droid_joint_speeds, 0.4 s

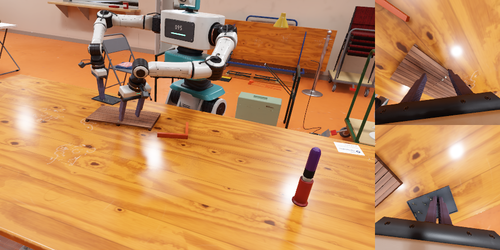R joints 94 48 -116 97 -87 68 64, 456 -262 16, -6 2 -100, -29 -96 0, 6. L joints 70 25 -72 68 -91 80 118, 551 87 51, -6 -37 -93, 99 -17 0, 71. Torso joints 320. Base. Camera 1262 975 570, -71 -55 -44, -64 77 7

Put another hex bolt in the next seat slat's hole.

[0.09, 0.04, 0.05, 0.05, 0.06, 0.09, -0.04, 1.00, 0.00, 0.00, 0.00, 0.01, 0.00, 0.00, 0.00, 0.45, 0.000, 0.000, 0.000, 0.000]
